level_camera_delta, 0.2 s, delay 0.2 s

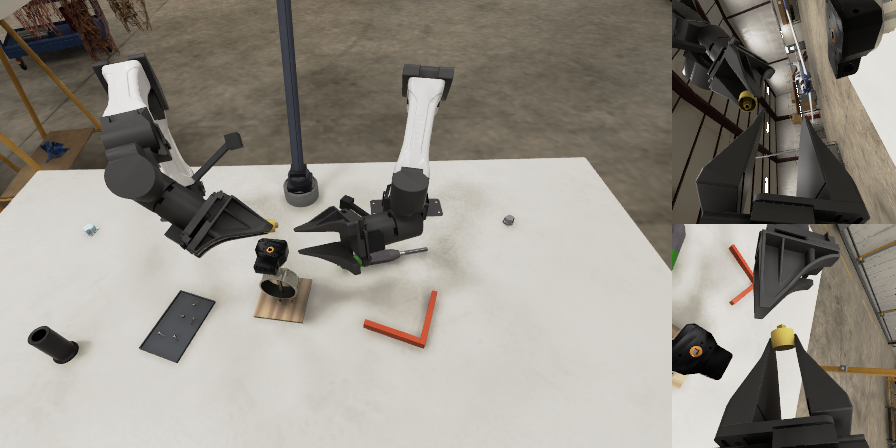R -130 418 370, 80 52 -30, 34 -80 -49, 21. L -73 466 379, -94 -4 -34, 12 88 -46, 39. Camera 717, -3 75 66, 100 3 0

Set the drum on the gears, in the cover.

R512501507483488512496 L497520503530500501500
